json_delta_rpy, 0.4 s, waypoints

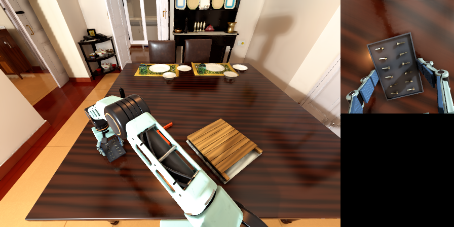R 469 473 16, 0 0 -100, -63 78 0, 95. Base. Camera 4 135 689, 75 -1 -66, -1 -100 0

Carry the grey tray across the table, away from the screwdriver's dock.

{"arm": {"position": {"x": 0.3, "y": 0.4, "z": 63.0}, "rotation": {"roll": 0.1, "pitch": 0.2, "yaw": 0.0}, "grip": 0.63}}
